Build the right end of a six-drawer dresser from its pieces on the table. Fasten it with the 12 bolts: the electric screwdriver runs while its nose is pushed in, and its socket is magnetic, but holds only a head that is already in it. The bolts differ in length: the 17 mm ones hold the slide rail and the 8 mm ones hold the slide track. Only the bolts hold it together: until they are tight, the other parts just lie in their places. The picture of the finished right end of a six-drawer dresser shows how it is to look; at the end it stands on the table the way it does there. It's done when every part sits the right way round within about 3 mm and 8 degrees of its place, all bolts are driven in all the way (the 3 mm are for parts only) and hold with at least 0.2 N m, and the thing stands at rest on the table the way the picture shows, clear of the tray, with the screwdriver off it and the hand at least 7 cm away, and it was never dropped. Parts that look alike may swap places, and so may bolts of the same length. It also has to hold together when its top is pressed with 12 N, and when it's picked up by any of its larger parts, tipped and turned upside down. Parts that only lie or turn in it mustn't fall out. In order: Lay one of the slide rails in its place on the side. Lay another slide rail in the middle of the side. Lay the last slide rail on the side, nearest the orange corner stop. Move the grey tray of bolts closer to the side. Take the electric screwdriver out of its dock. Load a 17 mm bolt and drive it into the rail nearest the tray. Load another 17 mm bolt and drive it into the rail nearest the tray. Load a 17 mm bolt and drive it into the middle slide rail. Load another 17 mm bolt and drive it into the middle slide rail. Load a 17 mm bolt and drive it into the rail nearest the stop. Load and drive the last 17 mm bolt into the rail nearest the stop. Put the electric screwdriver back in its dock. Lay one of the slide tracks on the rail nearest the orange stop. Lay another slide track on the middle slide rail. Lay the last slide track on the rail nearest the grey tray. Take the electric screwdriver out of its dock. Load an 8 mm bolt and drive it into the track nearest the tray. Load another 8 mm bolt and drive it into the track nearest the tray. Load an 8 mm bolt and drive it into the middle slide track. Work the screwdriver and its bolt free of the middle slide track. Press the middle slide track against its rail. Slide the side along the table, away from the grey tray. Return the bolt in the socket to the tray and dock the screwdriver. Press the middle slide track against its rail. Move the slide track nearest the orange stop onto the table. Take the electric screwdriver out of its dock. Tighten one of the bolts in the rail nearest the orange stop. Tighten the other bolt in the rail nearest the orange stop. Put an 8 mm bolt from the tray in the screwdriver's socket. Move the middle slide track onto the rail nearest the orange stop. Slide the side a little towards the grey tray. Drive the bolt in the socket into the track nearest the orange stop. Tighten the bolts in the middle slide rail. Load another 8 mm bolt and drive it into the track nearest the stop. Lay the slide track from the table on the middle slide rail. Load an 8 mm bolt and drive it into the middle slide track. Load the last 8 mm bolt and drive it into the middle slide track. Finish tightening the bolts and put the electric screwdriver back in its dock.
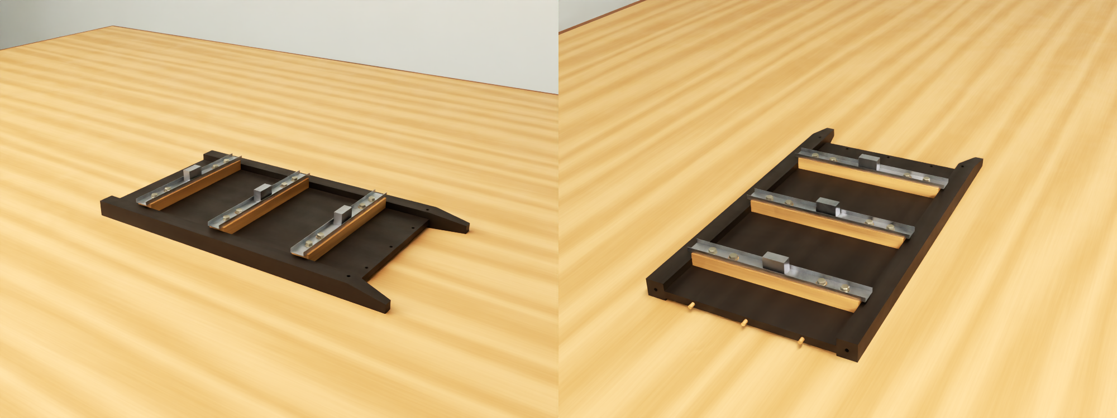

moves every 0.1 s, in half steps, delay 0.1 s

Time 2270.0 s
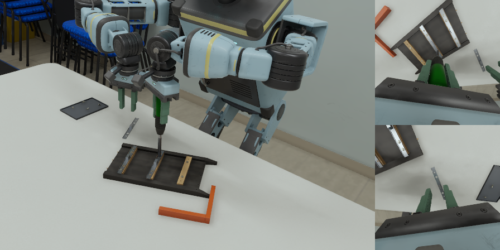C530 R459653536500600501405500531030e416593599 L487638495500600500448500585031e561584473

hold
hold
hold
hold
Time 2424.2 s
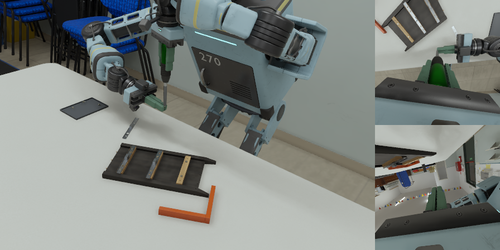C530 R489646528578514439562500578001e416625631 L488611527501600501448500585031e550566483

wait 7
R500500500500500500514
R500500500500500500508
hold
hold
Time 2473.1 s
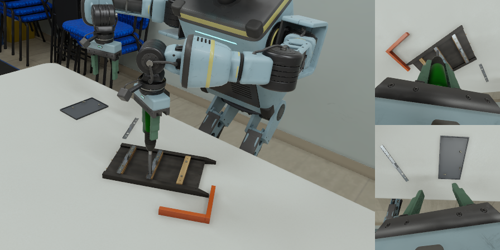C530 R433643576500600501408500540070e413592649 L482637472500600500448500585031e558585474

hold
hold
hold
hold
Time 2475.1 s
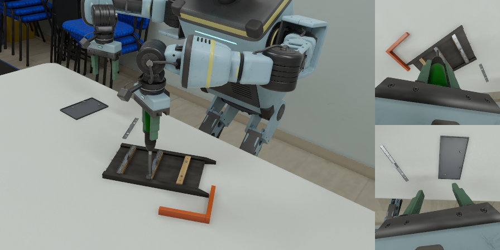C530 R433643576500600501408500540070e413592649 L482637472500600500448500585031e558585474

hold
hold
hold
hold
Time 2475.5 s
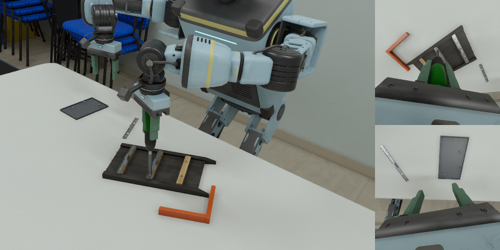C530 R433643576500600501408500540070e413592649 L482637472500600500448500585031e558585474

hold
hold
hold
hold
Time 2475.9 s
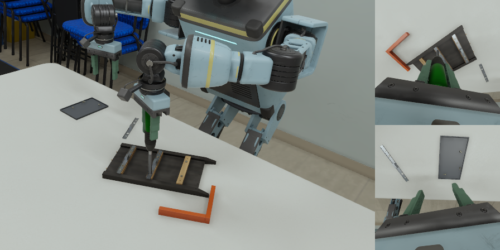C530 R433643576500600501408500540070e413592649 L482637472500600500448500585031e558585474

hold
hold
hold
hold
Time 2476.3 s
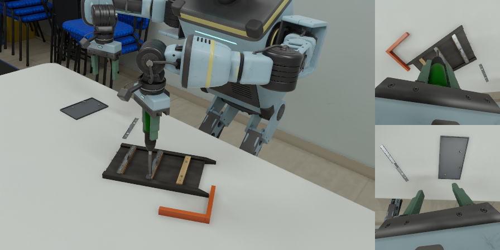C530 R433643576500600501408500540070e413592649 L482637472500600500448500585031e558585474

hold
hold
hold
hold
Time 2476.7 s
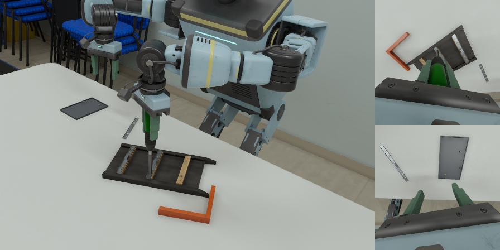C530 R433643576500600501408500540070e413592649 L482637472500600500448500585031e558585474

hold
hold
hold
hold
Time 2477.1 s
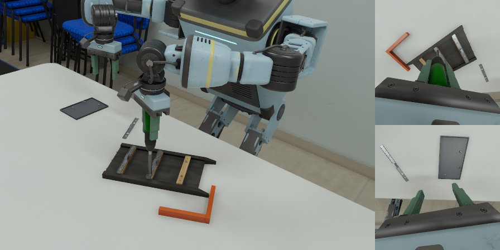C530 R433643576500600501408500540070e413592649 L482637472500600500448500585031e558585474

hold
hold
L500496500
L500494500
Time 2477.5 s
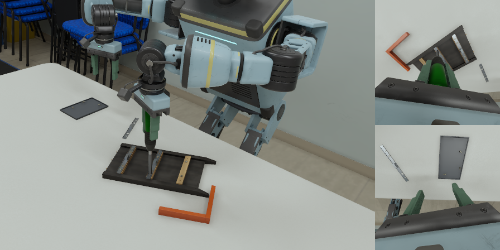C530 R433643576500600501408500540070e413592649 L482637472500600500448500585031e558585474

L500492500
hold
L501494502
hold
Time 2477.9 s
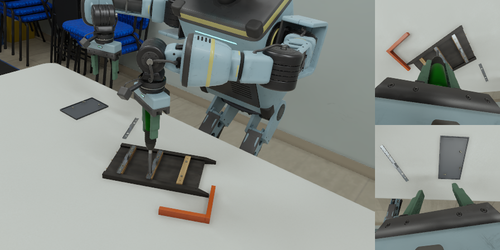C530 R433643576500600501408500540070e413592649 L482636472501600500448500585031e558584474

hold
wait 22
L500496500
L500486500
L498472501
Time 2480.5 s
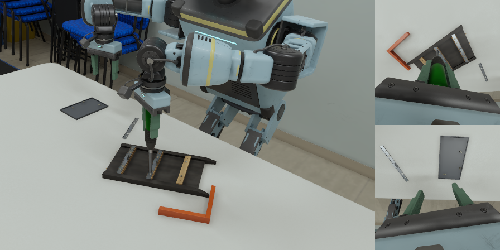C530 R433643576500600501408500540070e413592649 L482636472501600500448500585031e559584474

L500458500
L507450499
L532452502
L561458506
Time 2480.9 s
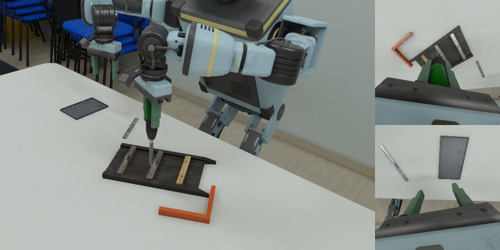C530 R433643576500600501408500540070e413592649 L483627472500600500448500585031e559581474

L583468508e581480477
L597478510
L603482511
R501502502500500500500 L604486510
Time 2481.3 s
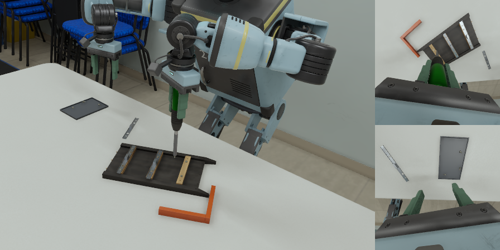C530 R433643575500600501408500540070e413590649 L501621474500600500448500585031e575577470

L603480511
L601480512e595496501
L598482512
L594484513
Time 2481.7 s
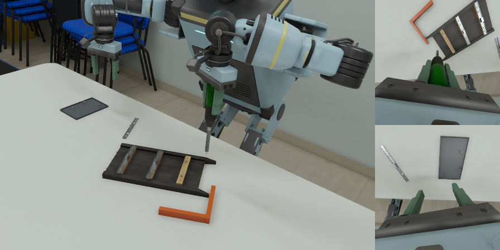C530 R434643576500600501408500540070e413591650 L523618476500600500448500585031e596577468

L574484510
L555490508
L529494505
hold
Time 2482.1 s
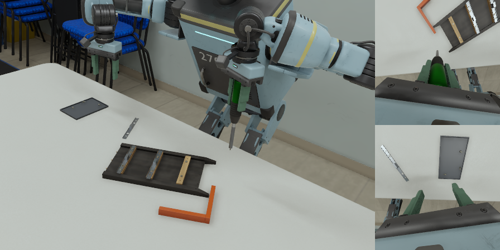C530 R434643576500600501408500540070e413592650 L538615478500600500448500585031e611579470

hold
hold
hold
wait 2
R500500500500500500480
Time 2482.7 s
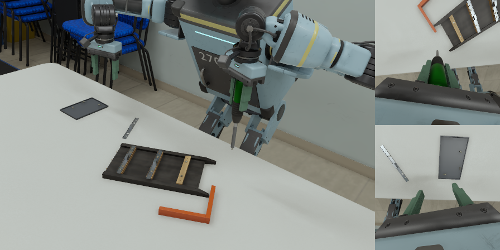C530 R433643576500600501408500540070e413592649 L538615478500600500448500585031e612579470

R510504487
R522506470500498500500
R530508448500496500500
R536510426500496500500
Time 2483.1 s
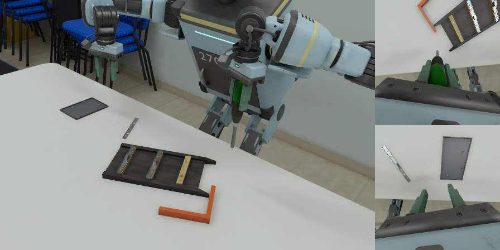C530 R436644573500600501408500539050e412592645 L538615478500600500448500585031e612579470

R542512414500494500500e492496397
R545512411500494500500
R545510411498494501500
R546510410497494500500
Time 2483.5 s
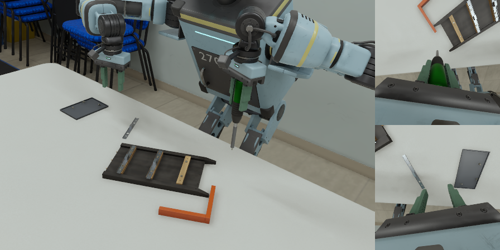C530 R444646555500600501407500536050e411592624 L538615478501600500448500585031e612579470

R546510410499494498500
R547508414500494500500e529498404
R548510416500494500500
R547514414498494501500
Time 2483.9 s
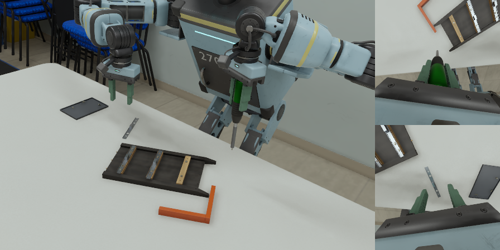C530 R454648536500600501405500531050e415593602 L538615478501600500448500585031e612578470

R546518416498494501500
R544512417497494500500
R544510414499494498500
R546512410500492500500
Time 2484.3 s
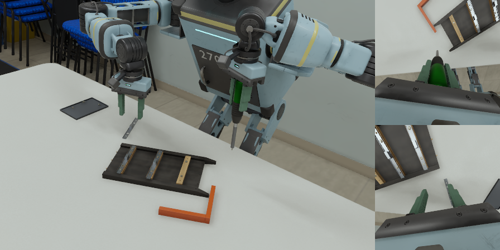C530 R464651518500600501404500527050e425594583 L538615478501600500448500585031e612578470

R548514406498492501500
R545516406498494501500
R544514407497494500500
R544516414497494500500
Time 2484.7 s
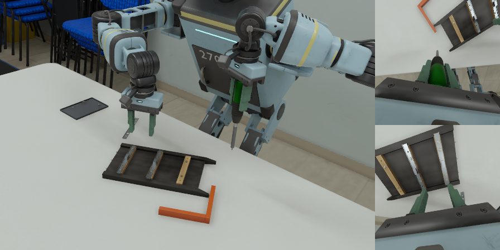C530 R475654498500600501403500522050e440596566 L538615478501600500448500585031e612578470

R537524430
R524538453498496501500
R512546473
R504548489
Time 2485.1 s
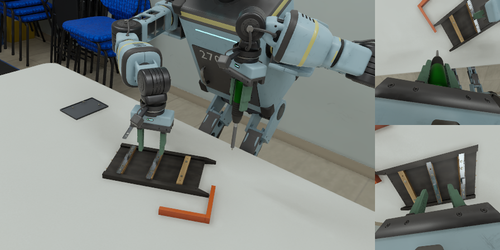C530 R483659483500600501402500519050e457600555 L538615478500600500448500585031e612578470

R499534498
hold
hold
hold
